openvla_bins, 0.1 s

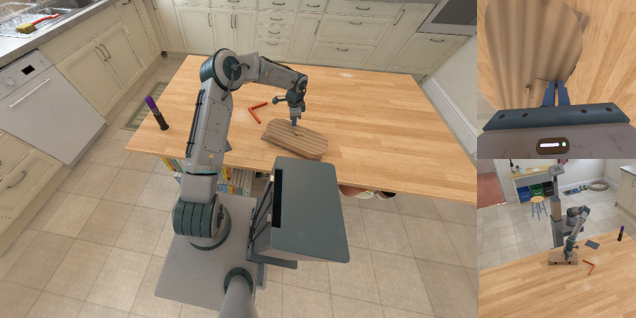R 284 -185 814, 24 55 80, 11 -84 54, 6. Base. Head -80 58. Camera 668, 0 -53 -85

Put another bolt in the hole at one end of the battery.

128 128 128 128 128 128 0 128 128 128 128 128
